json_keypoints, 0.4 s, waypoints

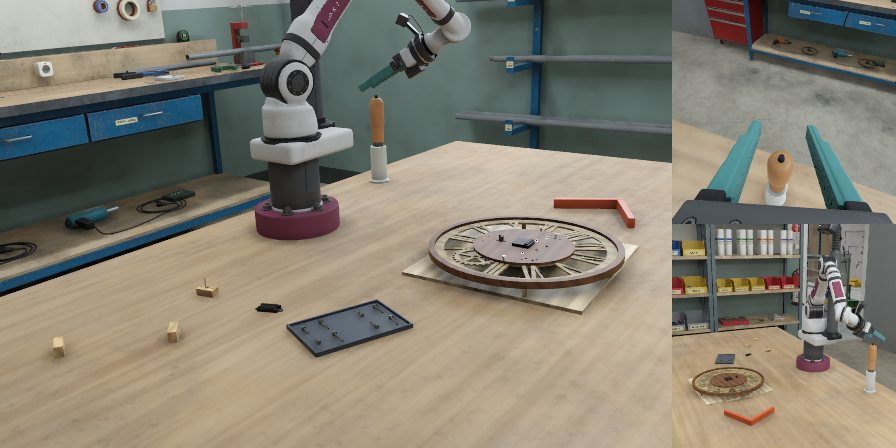R -91 358 237, -84 -23 -50, -26 97 0, 52. Camera 939 -892 428, -65 69 -31, 74 67 -6
{"arm": {"points": [9.0, 384.8, 296.8, -81.9, 322.8, 236.8, -100.7, 392.3, 236.8]}}

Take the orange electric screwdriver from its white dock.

{"arm": {"points": [10.1, 384.5, 284.8, -80.9, 322.7, 224.8, -99.6, 392.3, 224.9]}}
